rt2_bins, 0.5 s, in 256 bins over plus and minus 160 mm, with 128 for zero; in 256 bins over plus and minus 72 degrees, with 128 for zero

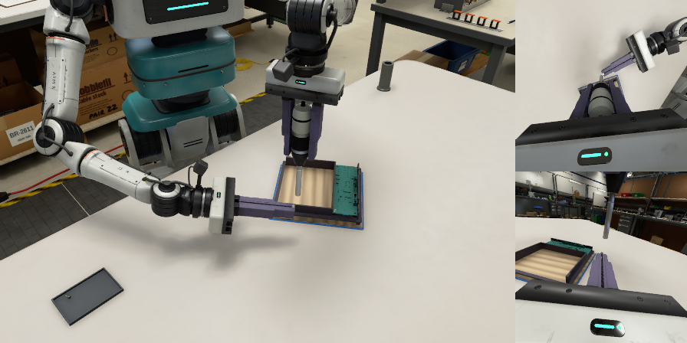R 561 43 80, 43 89 -16, 90 -44 -1, 2. L 572 58 239, 1 -1 -100, -75 -66 0, 37. Base. Camera 1157 -319 718, -71 35 -61, 45 89 -1

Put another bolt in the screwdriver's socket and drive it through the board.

0 132 137 133 128 127 128 254 128 128 128 128 128 128 214 128 128 128
